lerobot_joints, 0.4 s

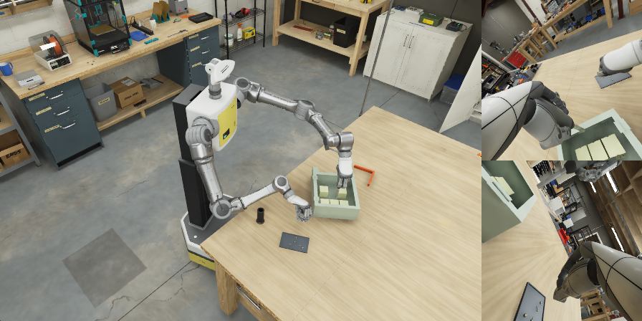R joints 23 25 -44 100 -26 -80 44, 662 -220 116, 31 -47 -83, 95 6 32, 0, tips 19 44 122, 20 56 123, 7 48 68, -11 46 61. L joints 75 25 -57 69 77 -64 -11, 777 -16 262, 1 8 -100, -44 89 7, 22, tips 15 -31 133, 27 -68 134, 7 -69 134, -11 -46 61. Torso joints 774. Base. Camera 844 -1337 1554, -32 66 -68, 91 42 -1
{"right_j1.pos": 23.1, "right_j2.pos": 24.5, "right_j3.pos": -43.5, "right_j4.pos": 100.4, "right_j5.pos": -25.7, "right_j6.pos": -79.7, "right_j7.pos": 43.9, "right_grip.pos": 0, "right_thumb_x.pos": 18.6, "right_thumb_y.pos": 44.1, "right_thumb_z.pos": 122.1, "right_index_x.pos": 20.0, "right_index_y.pos": 55.9, "right_index_z.pos": 123.1, "right_middle_x.pos": 7.3, "right_middle_y.pos": 48.4, "right_middle_z.pos": 68.5, "right_ring_x.pos": -11.2, "right_ring_y.pos": 45.8, "right_ring_z.pos": 60.8, "left_j1.pos": 75.0, "left_j2.pos": 24.8, "left_j3.pos": -57.3, "left_j4.pos": 68.7, "left_j5.pos": 77.1, "left_j6.pos": -64.3, "left_j7.pos": -11.0, "left_grip.pos": 21, "left_thumb_x.pos": 15.5, "left_thumb_y.pos": -31.0, "left_thumb_z.pos": 132.9, "left_index_x.pos": 27.1, "left_index_y.pos": -68.4, "left_index_z.pos": 134.0, "left_middle_x.pos": 7.4, "left_middle_y.pos": -69.2, "left_middle_z.pos": 133.8, "left_ring_x.pos": -11.3, "left_ring_y.pos": -46.4, "left_ring_z.pos": 60.6, "t1.pos": 773.6, "forward.pos": 0.0, "left.pos": 0.0, "turn_left.pos": 0.0}

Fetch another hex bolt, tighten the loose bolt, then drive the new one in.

{"right_j1.pos": 27.7, "right_j2.pos": 29.5, "right_j3.pos": -55.1, "right_j4.pos": 101.4, "right_j5.pos": -31.0, "right_j6.pos": -72.0, "right_j7.pos": 32.6, "right_grip.pos": 0, "right_thumb_x.pos": 20.6, "right_thumb_y.pos": 48.1, "right_thumb_z.pos": 121.1, "right_index_x.pos": 20.2, "right_index_y.pos": 52.4, "right_index_z.pos": 121.5, "right_middle_x.pos": 7.2, "right_middle_y.pos": 48.4, "right_middle_z.pos": 68.5, "right_ring_x.pos": -11.1, "right_ring_y.pos": 45.8, "right_ring_z.pos": 60.8, "left_j1.pos": 78.9, "left_j2.pos": 22.0, "left_j3.pos": -58.6, "left_j4.pos": 72.8, "left_j5.pos": 75.7, "left_j6.pos": -66.3, "left_j7.pos": -2.0, "left_grip.pos": 6, "left_thumb_x.pos": 8.4, "left_thumb_y.pos": -65.0, "left_thumb_z.pos": 119.0, "left_index_x.pos": 23.8, "left_index_y.pos": -53.6, "left_index_z.pos": 128.3, "left_middle_x.pos": 6.5, "left_middle_y.pos": -54.2, "left_middle_z.pos": 126.8, "left_ring_x.pos": -10.9, "left_ring_y.pos": -45.6, "left_ring_z.pos": 60.6, "t1.pos": 773.7, "forward.pos": 0.1, "left.pos": -0.1, "turn_left.pos": 0.0}
